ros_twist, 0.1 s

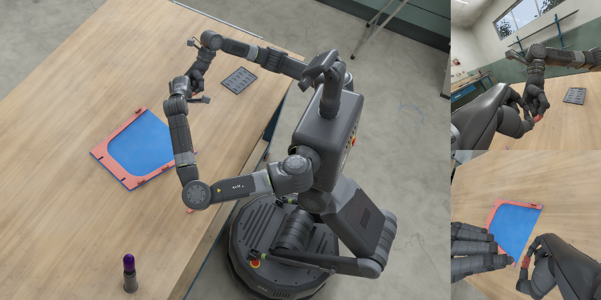R 547 1 166, -53 73 -42, 71 12 -69, 14, tips 17 27 106, 18 67 107, 6 45 62, -10 43 56, -22 41 51. L 555 25 211, -3 -54 -84, -55 71 -44, 7, tips 15 -31 125, 15 -63 125, 7 -44 74, -10 -40 66, -21 -39 60. Base. Camera 20 1208 1631, 17 -57 -80, -89 -43 12

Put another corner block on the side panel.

right_twist: {linear: {x: 0.000, y: 0.000, z: 0.000}, angular: {x: 0.00, y: 0.00, z: 0.00}}
right_gripper: {position: 0.000}
right_thumb: {thumb_x: 0.000, thumb_y: 0.000, thumb_z: 0.000}
right_index: {index_x: 0.000, index_y: 0.000, index_z: 0.000}
right_middle: {middle_x: 0.000, middle_y: 0.000, middle_z: 0.000}
right_ring: {ring_x: 0.000, ring_y: 0.000, ring_z: 0.000}
right_little: {little_x: 0.000, little_y: 0.000, little_z: 0.000}
left_twist: {linear: {x: 0.000, y: 0.000, z: 0.000}, angular: {x: 0.00, y: 0.00, z: 0.00}}
left_gripper: {position: 0.008}
left_thumb: {thumb_x: 0.000, thumb_y: 0.000, thumb_z: 0.000}
left_index: {index_x: 0.000, index_y: 0.000, index_z: 0.000}
left_middle: {middle_x: 0.000, middle_y: 0.000, middle_z: 0.000}
left_ring: {ring_x: 0.000, ring_y: 0.000, ring_z: 0.000}
left_little: {little_x: 0.000, little_y: 0.000, little_z: 0.000}
cmd_vel: {linear: {x: 0.068, y: -0.065}, angular: {z: -0.01}}
